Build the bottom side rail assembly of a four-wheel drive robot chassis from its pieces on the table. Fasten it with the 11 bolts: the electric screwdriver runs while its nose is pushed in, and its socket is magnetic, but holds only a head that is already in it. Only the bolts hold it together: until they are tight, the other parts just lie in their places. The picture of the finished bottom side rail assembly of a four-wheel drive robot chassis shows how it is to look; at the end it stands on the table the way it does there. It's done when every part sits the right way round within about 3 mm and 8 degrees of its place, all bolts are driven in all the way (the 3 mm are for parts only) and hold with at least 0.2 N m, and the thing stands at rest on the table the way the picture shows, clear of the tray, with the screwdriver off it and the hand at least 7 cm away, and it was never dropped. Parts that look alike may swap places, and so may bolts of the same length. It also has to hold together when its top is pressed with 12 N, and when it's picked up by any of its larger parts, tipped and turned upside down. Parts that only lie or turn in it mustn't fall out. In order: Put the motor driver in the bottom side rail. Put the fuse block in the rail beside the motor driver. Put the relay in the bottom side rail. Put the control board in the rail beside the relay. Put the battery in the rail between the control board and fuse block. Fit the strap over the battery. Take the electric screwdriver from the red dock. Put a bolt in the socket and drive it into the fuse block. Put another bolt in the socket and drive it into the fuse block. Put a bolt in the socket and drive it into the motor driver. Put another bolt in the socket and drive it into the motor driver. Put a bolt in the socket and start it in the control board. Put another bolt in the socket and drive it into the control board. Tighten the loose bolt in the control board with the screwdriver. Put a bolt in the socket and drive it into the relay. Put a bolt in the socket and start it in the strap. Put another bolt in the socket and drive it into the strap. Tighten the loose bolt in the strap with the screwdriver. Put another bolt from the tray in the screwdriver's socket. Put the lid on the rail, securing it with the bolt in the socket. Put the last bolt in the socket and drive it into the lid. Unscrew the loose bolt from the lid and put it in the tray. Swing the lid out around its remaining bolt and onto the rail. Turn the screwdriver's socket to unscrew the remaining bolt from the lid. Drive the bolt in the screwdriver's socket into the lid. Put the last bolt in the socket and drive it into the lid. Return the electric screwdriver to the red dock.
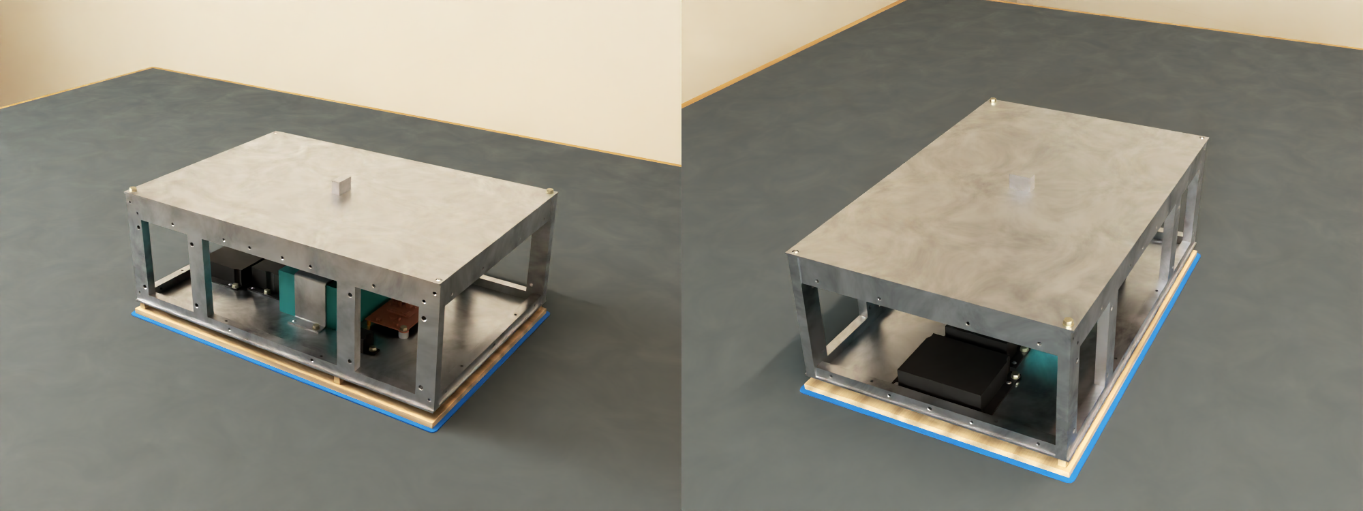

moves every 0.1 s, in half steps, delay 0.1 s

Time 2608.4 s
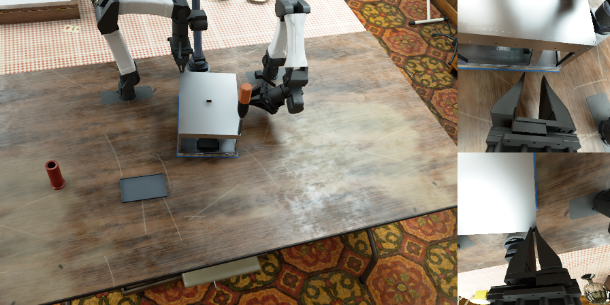C551 R482796582503600500402503482006 L543809566429570510511498599033

hold
hold
hold
hold
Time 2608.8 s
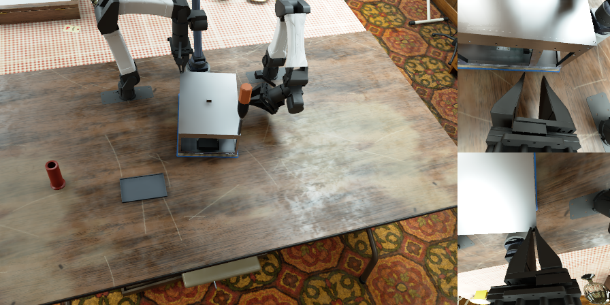C551 R482796582503600500402503482006 L543809566429570510511498599033

hold
hold
hold
hold
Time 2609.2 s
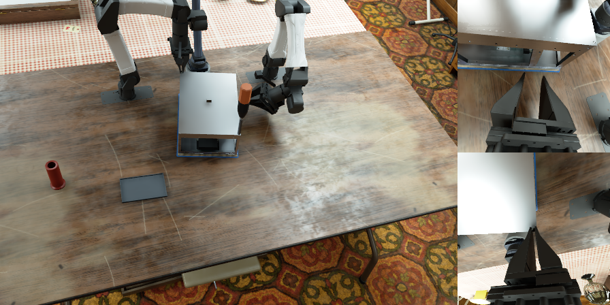C551 R482796582503600500402503482006 L543809566429570510511498599033

hold
hold
hold
hold
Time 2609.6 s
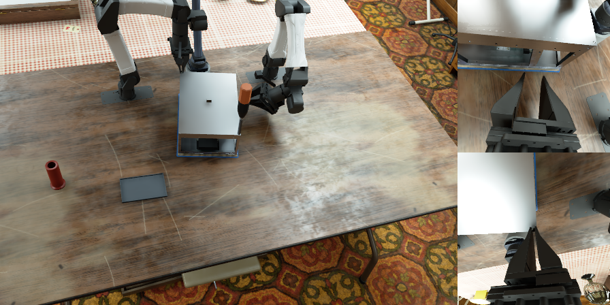C551 R482796582503600500402503482006 L543809566429570510511498599033

hold
hold
hold
hold
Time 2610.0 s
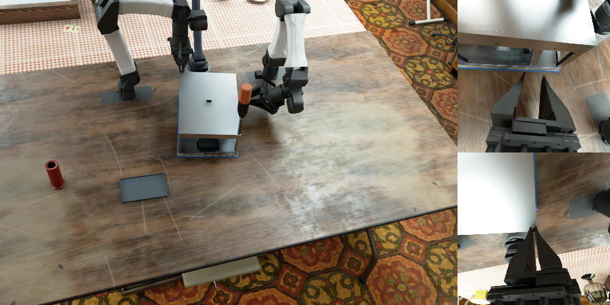C551 R482796582503600500402503482006 L543809566429570510511498599033

hold
hold
R498500499500498500500
hold
